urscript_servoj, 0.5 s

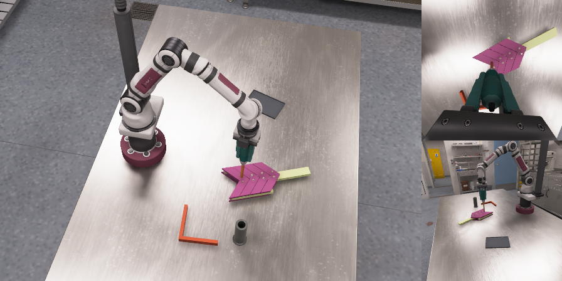R joints 10 25 102 -17 63 74, 388 -72 165, -1 0 -100, 98 -19 -1, 30. Camera 445 -1022 1514, -11 59 -80, 98 19 1
servoj([0.1810, 0.4316, 1.7728, -0.3053, 1.1059, 1.2854])
rq_move(160)

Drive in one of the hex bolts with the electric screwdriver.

servoj([0.1823, 0.4345, 1.7795, -0.2984, 1.0913, 1.2874])
rq_move(255)
